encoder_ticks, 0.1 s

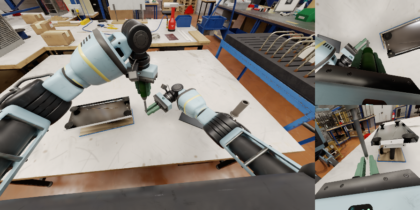R joints 83 3 -44 33 114 -98 80, 537 18 90, -49 85 -19, 87 50 0, 12. L joints 109 10 -65 80 78 -111 43, 536 27 236, -1 0 -100, 40 92 -1, 31. Torso joints 401. Base. Camera 194 -6 542, 65 -5 -76, -8 -100 0
2990,2078,1545,2428,3350,938,2953,12,3289,2157,1307,2963,2932,781,2540,31,401,0,0,2048

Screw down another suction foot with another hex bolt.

2991,2077,1545,2425,3350,937,2951,12,3290,2157,1308,2964,2933,779,2541,1,401,0,0,2048
